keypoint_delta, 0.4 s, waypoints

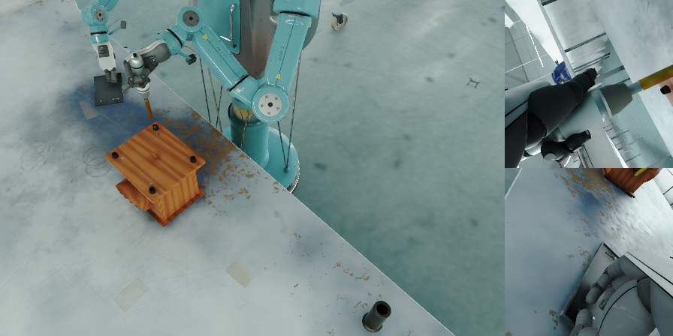R -485 1042 1162, -2 100 7, 22 7 -97, 3, tips 18 34 107, 18 59 107, 6 44 74. L -271 715 742, -8 36 -93, 100 5 -7, 0, tips 66 -95 79, 21 -30 74, 5 -29 61. Base. Camera 1042, 1 80 59, 100 -1 0

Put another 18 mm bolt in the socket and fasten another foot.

R500502498502502492504500483t500500500i500501501m500500500 L473479537484500501485500504t499500500i500499493m501495496 B500501500
